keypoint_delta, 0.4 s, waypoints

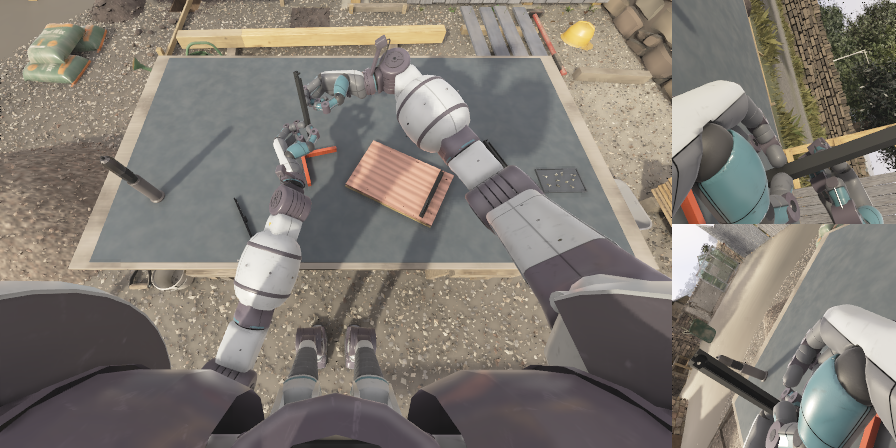R -72 492 544, -65 14 -75, -71 25 66, 8, tips 24 38 133, 26 78 135, 9 55 93. L -77 532 523, 60 -13 79, 75 -26 -61, 1, tips 24 -43 133, 27 -72 135, 9 -56 79. Base. Head 0 68. Camera 725, 0 93 38, 100 0 0

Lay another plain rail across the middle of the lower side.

R494522477480457514488455509t500500500i500500500m500500500 L500500500497501503503499497t501495497i500504498m500501501 B500500500
